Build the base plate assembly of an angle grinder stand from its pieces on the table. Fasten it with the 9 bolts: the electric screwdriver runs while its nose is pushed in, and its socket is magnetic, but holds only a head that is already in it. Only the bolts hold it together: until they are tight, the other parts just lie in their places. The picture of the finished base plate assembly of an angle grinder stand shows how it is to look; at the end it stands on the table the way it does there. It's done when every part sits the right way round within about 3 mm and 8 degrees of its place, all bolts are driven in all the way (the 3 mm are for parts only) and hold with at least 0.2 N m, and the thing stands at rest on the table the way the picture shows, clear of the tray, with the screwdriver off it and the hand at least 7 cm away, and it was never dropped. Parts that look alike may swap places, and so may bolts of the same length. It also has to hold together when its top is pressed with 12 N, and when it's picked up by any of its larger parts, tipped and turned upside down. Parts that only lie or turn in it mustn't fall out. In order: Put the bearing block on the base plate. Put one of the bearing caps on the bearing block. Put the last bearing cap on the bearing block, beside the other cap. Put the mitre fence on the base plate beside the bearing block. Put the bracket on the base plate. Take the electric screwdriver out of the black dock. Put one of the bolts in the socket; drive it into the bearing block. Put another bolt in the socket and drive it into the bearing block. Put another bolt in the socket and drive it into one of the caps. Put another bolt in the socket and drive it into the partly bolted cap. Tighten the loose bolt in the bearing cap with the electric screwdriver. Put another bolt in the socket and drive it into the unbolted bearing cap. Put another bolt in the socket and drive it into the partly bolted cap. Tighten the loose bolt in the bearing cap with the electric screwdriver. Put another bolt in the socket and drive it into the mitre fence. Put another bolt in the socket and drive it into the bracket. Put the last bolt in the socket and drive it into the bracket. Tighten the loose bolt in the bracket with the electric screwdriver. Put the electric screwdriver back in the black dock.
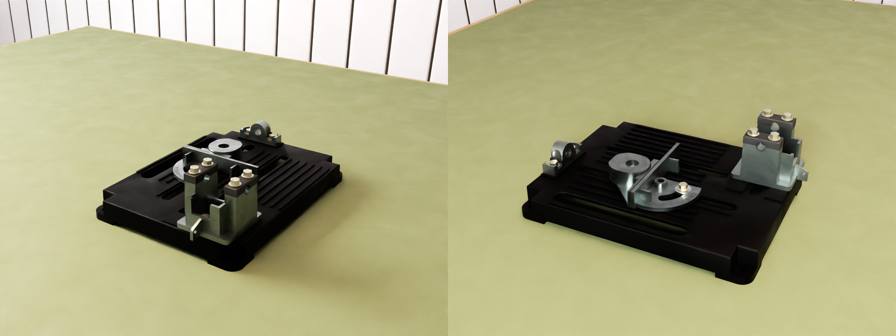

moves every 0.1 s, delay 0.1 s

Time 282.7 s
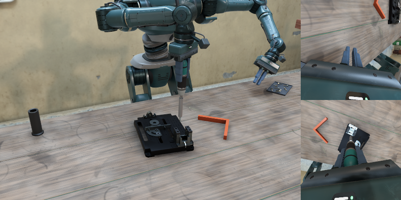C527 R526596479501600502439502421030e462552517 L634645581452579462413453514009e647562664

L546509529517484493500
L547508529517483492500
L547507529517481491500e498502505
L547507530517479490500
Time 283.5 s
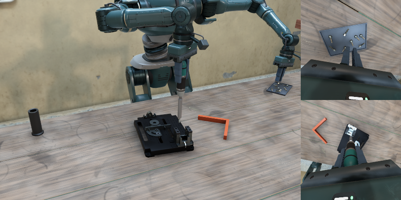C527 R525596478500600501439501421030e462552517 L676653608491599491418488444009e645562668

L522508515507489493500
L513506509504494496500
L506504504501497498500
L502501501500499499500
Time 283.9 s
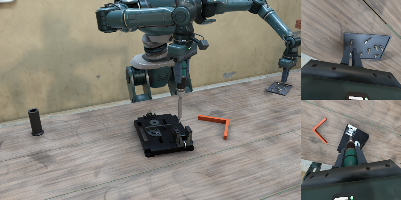C527 R525596478500600501439501421030e462552517 L684656614500600500426500432009e646562666

hold
L500500500
hold
hold
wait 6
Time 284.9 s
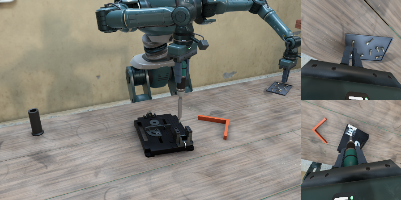C527 R525596478500600501439501421030e462552517 L684656614501600500426500432009e646562666

hold
hold
hold
hold
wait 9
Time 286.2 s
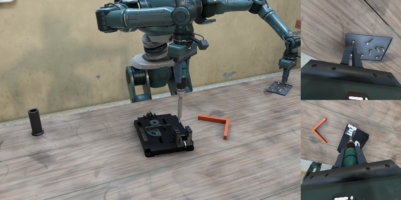C527 R525596478500600501439501421030e462552517 L684656614501600500426500432009e646562666

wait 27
R500500500
R502502501 L500501499500497500500
R503505502 L501503497500492500500
R504512502 L502505495500488500500
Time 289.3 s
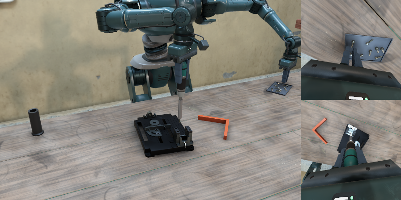C527 R526597478501600501439501421030e462553517 L684657613501600500430500429009e647562665

R503519501 L502507494500486500500
R501524500 L501508495500488500500
R499525500 L501509497500492500500
R497521500 L500508499
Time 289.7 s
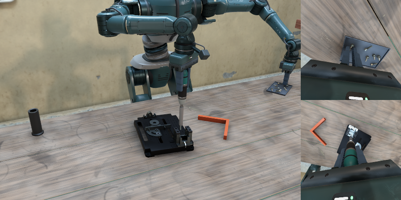C527 R527607479500600501439501421030e462557517 L685660612500600500443500418009e648563661

R498515500 L500507500
R499510501
R501507501 L500503500500500500491
R500505500
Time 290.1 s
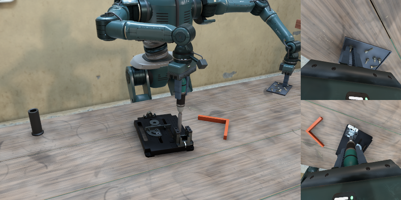C527 R526612479501600501439501421030e461559517 L685661612500600500444500417009e648564660

R500503500
hold
hold
hold
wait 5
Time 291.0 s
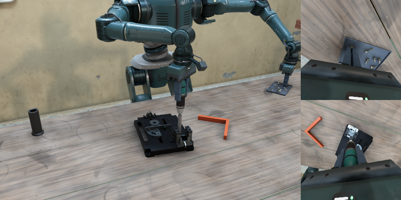C527 R526613479501600501439501421030e461560517 L685661612501600500444500417004e648564661

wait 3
R501500500
R501502500
R501504500
R501504500
R501503500
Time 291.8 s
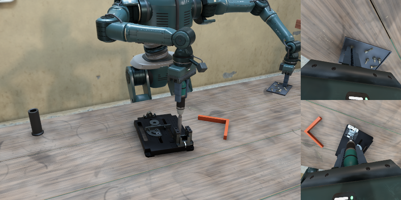C527 R526615479501600501439501421030e461561517 L685661612501600500444500417004e648564661

R501502499
hold
hold
hold
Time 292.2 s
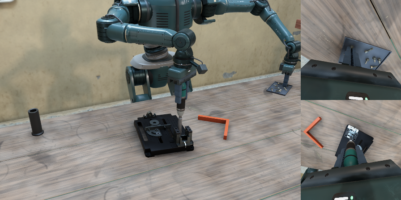C527 R526616478500600501439501421030e461561517 L685661612501600500444500417004e648564661

R501499501
hold
R500500501
R499500501
hold
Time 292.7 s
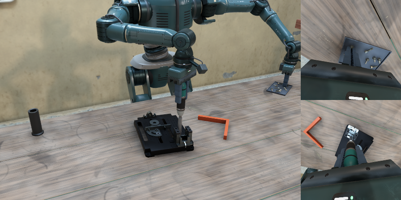C527 R526616479500600501439501421030e461561517 L685661612501600500444500417004e648564661

R499500500
R500500499
hold
R502500499
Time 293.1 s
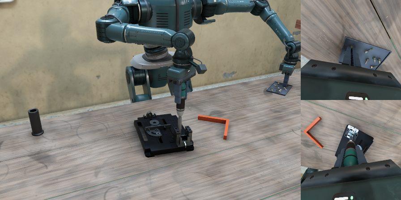C527 R526616478501600501439502421030e461561517 L685661612501600500444500417004e648564661

hold
R503500500
R502500501
R501500502
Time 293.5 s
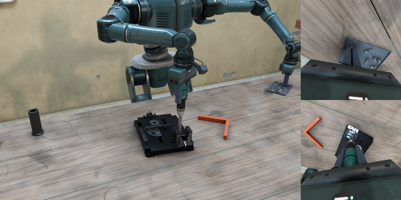C527 R526616478500600501439501421030e462561517 L685661612501600500444500417004e648564660

R499500502
R499500501
R500501500
hold
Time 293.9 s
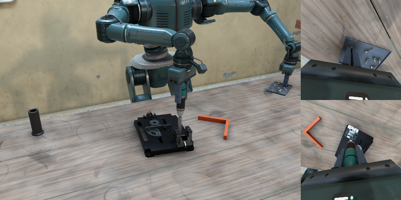C527 R526616479500600501439501421030e461561517 L685661612501600500444500417004e648564660

R501503500
R501504500
R500505500
hold
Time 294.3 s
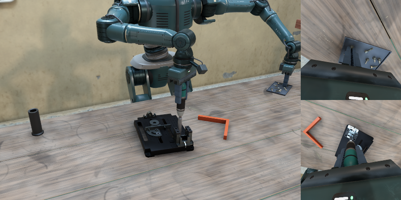C527 R526616479500600501439501421030e461562517 L685661612501600500444500417004e648564660

R500504500
hold
R500505500
hold
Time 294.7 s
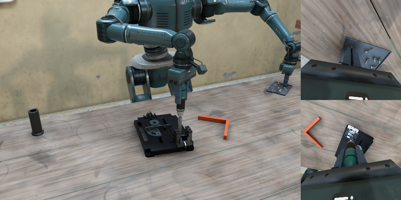C527 R526616479500600501439501421030e461562517 L685661612501600500444500417004e648564660

hold
R500505501
hold
hold
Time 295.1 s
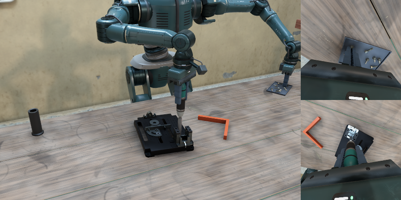C527 R526617479500600501439501421030e461562517 L685661612501600500444500417004e648564660

R500505500
hold
R500505500
hold
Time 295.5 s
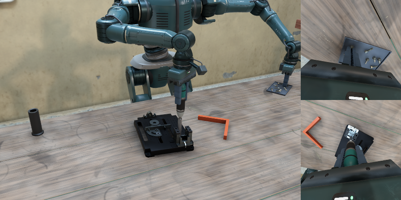C527 R526617479501600501439501421030e461562517 L685661612501600500444500417004e648564660

R500505500
hold
R500505500
hold
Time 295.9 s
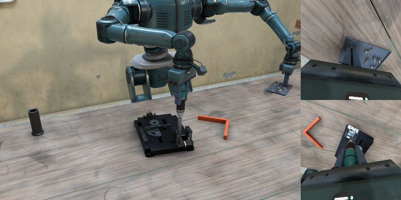C527 R526617479501600501439501421030e461562517 L685661612501600500444500417004e648564660

R500505500
hold
R500505500
hold
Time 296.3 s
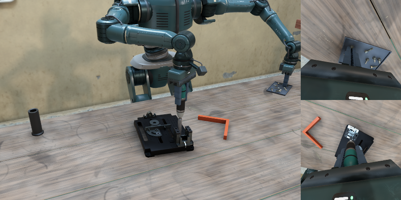C527 R526617479501600501439501421030e461562517 L685661612501600500444500417004e648564660

R501506500
hold
hold
R500505500
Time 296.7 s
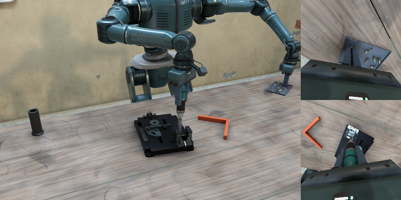C527 R526618478500600501439501421030e461562517 L685661612501600500444500417004e648564660

hold
hold
hold
hold
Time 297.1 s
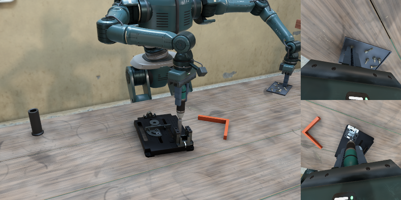C527 R526618478500600501439501421030e461562517 L685661612501600500444500417004e648564660

hold
hold
hold
hold
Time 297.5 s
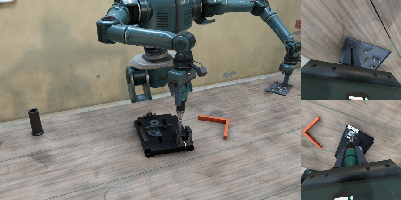C527 R526618478500600501439501421030e461562517 L685661612501600500444500417004e648564660

hold
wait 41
L500501500
R500502500 L499498500
R500499500 L496493498500501500500
